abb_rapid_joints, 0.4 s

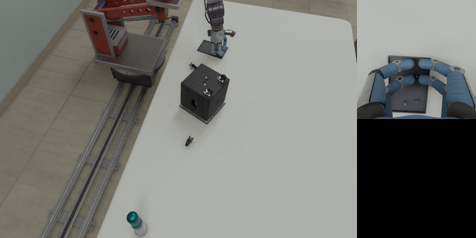R joints 47 40 113 27 19 25, 703 -381 15, 22 -3 -97, -10 -99 0, 7, tips 18 -12 131, 18 12 131, -18 11 131, -18 -12 131. Torso joints 355. Base. Camera 778 -1470 1001, -15 52 -84, 96 27 0
MoveAbsJ [47.3,39.8,112.9,26.5,19.4,24.5], vmax, fine, tool0;
g_MoveTo 7.2;
Set_thumb [18.5,-11.6,130.5];
Set_index [18.4,11.6,130.7];
Set_middle [-18.4,10.9,130.6];
Set_ring [-18.4,-11.7,130.6];
Set_torso [355.0];
Set_base [0.0,0.0,0.0];

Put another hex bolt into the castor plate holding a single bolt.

MoveAbsJ [47.3,40.6,112.8,27.6,18.7,23.5], vmax, fine, tool0;
g_MoveTo 7.3;
Set_thumb [18.5,-11.7,130.5];
Set_index [18.4,11.7,130.7];
Set_middle [-18.4,10.6,130.9];
Set_ring [-18.4,-11.9,130.8];
